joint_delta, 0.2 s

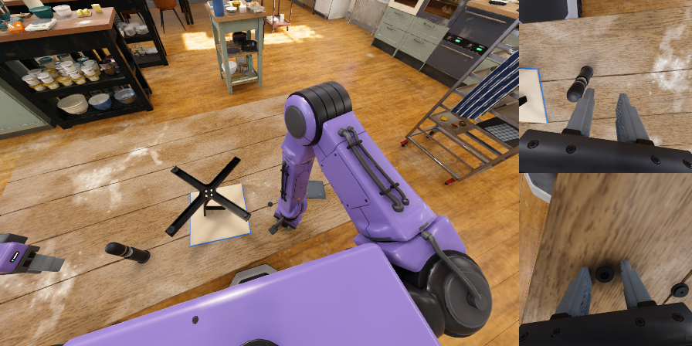R joints 115 -12 6 124 -2 11 59, 316 -185 12, 0 0 -100, 75 66 0, 42. L joints 125 118 69 131 -42 -138 58, 301 461 282, 0 -1 -100, 18 98 -1, 32. Torso joints 806. Base. Camera 119 -19 750, 54 -15 -83, -27 -96 0

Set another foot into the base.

R504501500504500500500492 B500500500
